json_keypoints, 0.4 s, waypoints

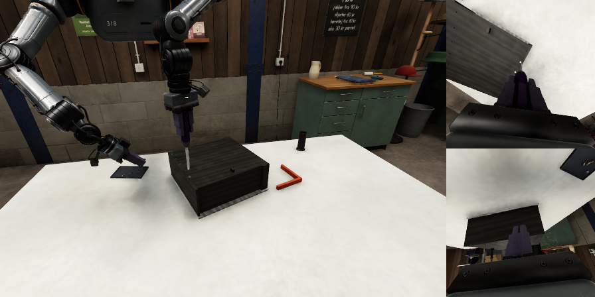R 419 -36 149, -13 67 -73, -98 -19 0, 2. L 549 135 314, 1 0 -100, 51 -86 0, 27. Base. Camera 1208 74 581, -85 24 -46, 28 96 -2
{"right": {"points": [434.7, -116.6, 236.1, 429.8, -33.7, 148.8, 408.4, -38.0, 148.7]}, "left": {"points": [548.1, 134.5, 433.5, 560.8, 114.2, 313.6, 536.8, 155.0, 313.5]}, "base": [0.0, 0.0, 0.000]}

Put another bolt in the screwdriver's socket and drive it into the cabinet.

{"right": {"points": [434.6, -116.8, 236.0, 428.9, -34.1, 148.7, 409.3, -38.0, 148.6]}, "left": {"points": [540.4, 125.3, 436.7, 546.2, 116.8, 316.7, 536.1, 134.1, 316.6]}}
